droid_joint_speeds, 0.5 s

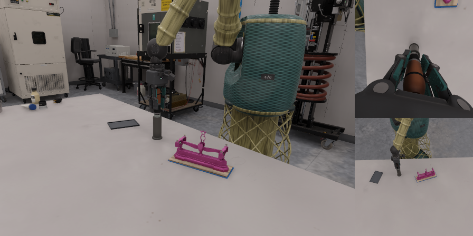R joints 144 -4 -41 135 -124 31 37, 444 -471 162, -1 0 -100, 84 -54 -1, 28. Torso joints 605. Camera 1378 -160 429, -92 -22 -32, -24 97 3

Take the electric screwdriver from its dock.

[0.01, -0.02, -0.02, 0.00, -0.02, 0.03, 0.01, 1.00, 0.000]
